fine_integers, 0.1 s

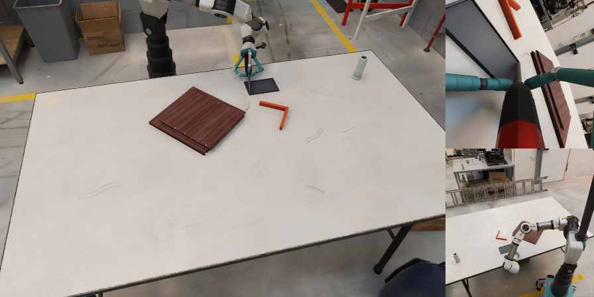R 556 -127 788, 30 -91 -29, -76 -41 50, 18, tips 0 -17 166, 14 6 167, -13 5 167. Base. Camera 903 -1390 1783, -23 61 -76, 93 36 1
55580,-12688,78842,18469,-6794,9134,1762,0,-1721,16643,1375,565,16671,-1271,474,16686,0,0,0

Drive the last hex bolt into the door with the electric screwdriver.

55667,-12947,78799,18572,-6890,9023,253,0,-197,15714,209,-617,15772,-617,-246,16206,2,1,-1
